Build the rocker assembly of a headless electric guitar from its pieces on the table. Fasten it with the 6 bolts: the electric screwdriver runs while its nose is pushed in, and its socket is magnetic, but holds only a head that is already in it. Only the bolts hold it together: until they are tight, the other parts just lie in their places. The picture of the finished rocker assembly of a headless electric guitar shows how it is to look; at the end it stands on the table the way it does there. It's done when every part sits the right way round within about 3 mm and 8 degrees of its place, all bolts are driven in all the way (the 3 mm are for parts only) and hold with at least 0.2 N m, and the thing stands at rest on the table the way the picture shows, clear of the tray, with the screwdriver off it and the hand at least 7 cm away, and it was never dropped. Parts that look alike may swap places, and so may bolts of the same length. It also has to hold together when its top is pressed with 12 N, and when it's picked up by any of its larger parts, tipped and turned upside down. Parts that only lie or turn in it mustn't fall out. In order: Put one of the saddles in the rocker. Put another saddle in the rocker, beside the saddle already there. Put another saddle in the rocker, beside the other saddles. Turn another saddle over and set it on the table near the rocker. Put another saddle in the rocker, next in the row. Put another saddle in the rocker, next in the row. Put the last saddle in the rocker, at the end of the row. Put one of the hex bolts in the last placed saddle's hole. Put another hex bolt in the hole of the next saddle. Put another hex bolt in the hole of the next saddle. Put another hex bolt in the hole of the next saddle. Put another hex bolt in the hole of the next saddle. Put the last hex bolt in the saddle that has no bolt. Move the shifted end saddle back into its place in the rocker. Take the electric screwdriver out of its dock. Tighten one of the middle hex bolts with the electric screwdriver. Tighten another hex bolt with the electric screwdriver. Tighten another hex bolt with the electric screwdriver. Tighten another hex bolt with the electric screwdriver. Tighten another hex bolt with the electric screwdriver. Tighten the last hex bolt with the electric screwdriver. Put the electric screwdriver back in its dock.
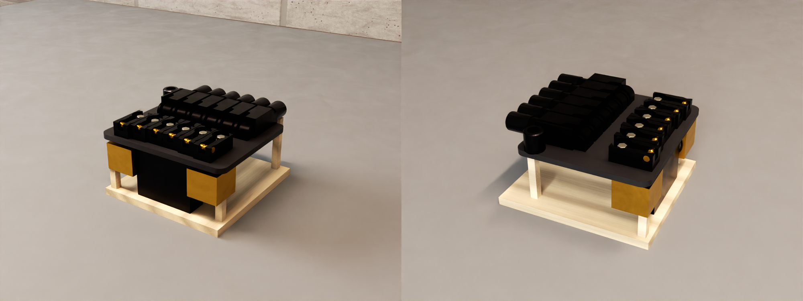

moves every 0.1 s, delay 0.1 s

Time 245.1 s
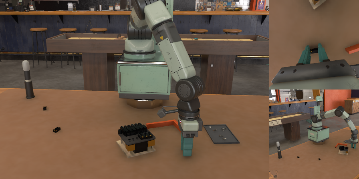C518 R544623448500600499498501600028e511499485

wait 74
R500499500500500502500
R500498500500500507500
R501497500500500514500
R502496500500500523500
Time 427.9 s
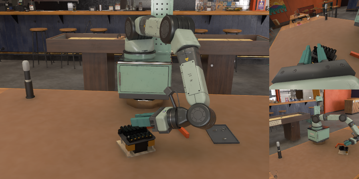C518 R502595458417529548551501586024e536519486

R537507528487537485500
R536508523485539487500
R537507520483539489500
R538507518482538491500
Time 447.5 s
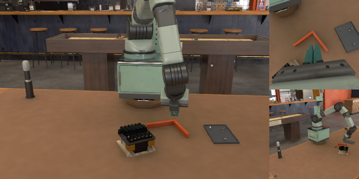C518 R533600480504577564600500494006e518491489

R461491483520462504500
R463492481519462507500
R464492478519461510500
R467492476517461512500
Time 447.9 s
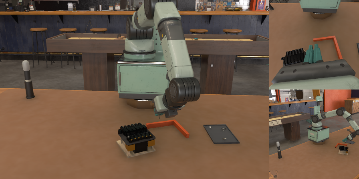C518 R517596473463557573589500546006e525507485

R469493473515462514500
R472493468513464514500
R476495466510469513500
R478501468506476511500
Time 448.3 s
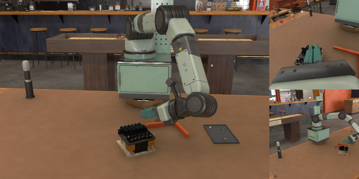C518 R505593461422532554556499583006e535518485

R480508473503483508500
R486515481501489505500
R492519488500493503500
R498517495
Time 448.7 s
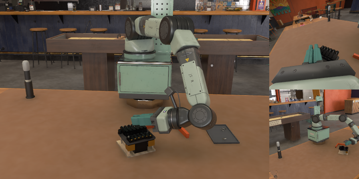C518 R498595452410522538539500592006e536525485

R499512498
R500506500
hold
hold
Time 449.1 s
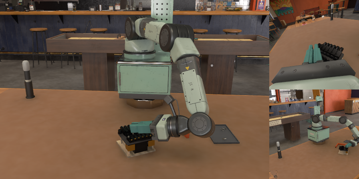C518 R497601451409521535536500593006e536530485

hold
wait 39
R500501500
R500502500
R501504500
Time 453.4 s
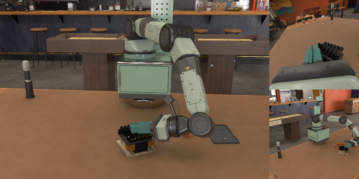C518 R497601451409521535536500593006e537530485

R501506500
R501506500
R500505500
R500503500
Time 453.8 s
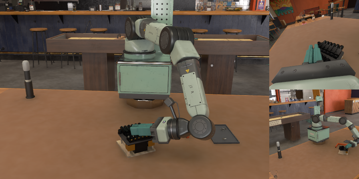C518 R497603451409521535536500593006e537533485

R500503500
R500502500
hold
hold
